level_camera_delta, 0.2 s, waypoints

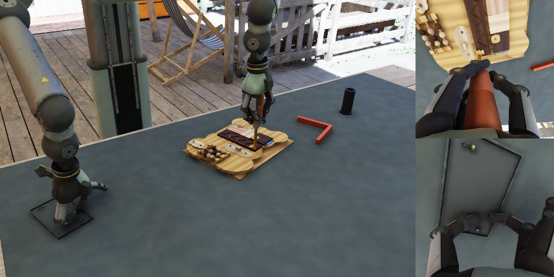R -338 642 729, -8 99 14, 32 -11 94, 11, tips 0 -14 126, 23 103 129, 0 14 129, -23 102 129. L 153 502 1013, 9 100 3, 85 -9 52, 27, tips 0 15 144, 23 0 146, 0 -30 146, -23 -1 146. Base. Camera 644, 0 50 87, 100 0 0

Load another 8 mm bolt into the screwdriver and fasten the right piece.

R502507502501500500506t500498503i500500500m500501502r500500500 L500504501500500500485t500483492i500500500m500527491r500501500 B500500500
